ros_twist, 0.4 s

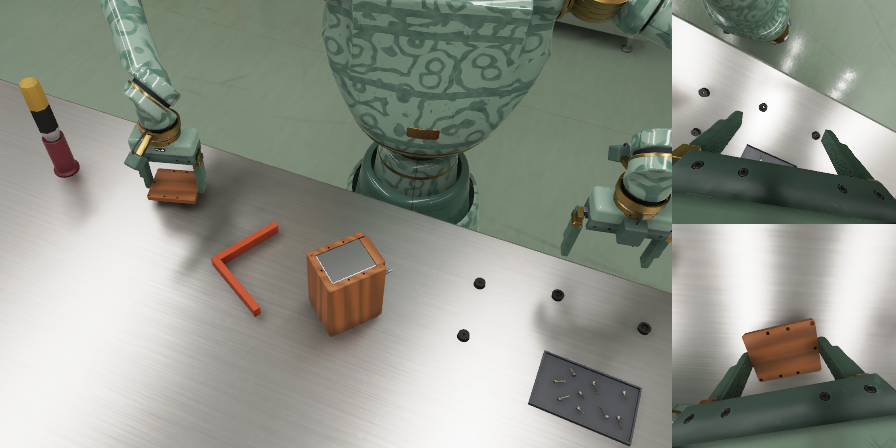R 285 -442 27, 2 0 -100, 3 -100 0, 89. L 404 294 114, -1 -3 -100, 3 100 -3, 110. Base. Camera 1066 -32 933, -62 -9 -78, -14 99 0

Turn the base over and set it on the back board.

right_twist: {linear: {x: 0.062, y: 0.067, z: 0.082}, angular: {x: 0.17, y: -0.15, z: 0.87}}
right_gripper: {position: 0.079}
left_twist: {linear: {x: 0.032, y: -0.104, z: 0.094}, angular: {x: -0.35, y: 0.13, z: -0.21}}
left_gripper: {position: 0.110}
cmd_vel: {linear: {x: 0.000, y: 0.000}, angular: {z: 0.000}}
